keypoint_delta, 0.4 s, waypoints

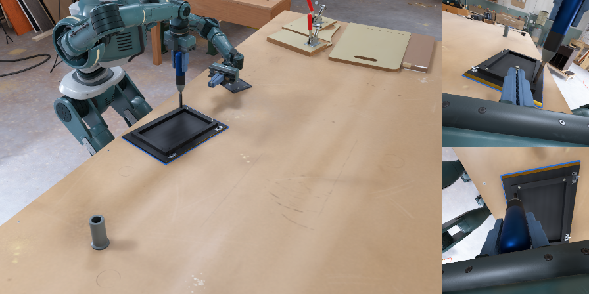R -130 793 1623, -1 100 -1, 78 0 -62, 35. L -15 893 1684, -45 2 -89, -89 -3 45, 2. Base. Camera 991, 1 58 82, 100 -2 0

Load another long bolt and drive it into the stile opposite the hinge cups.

R500502500527499479473499522 L501506496498501503489499506 B500500500
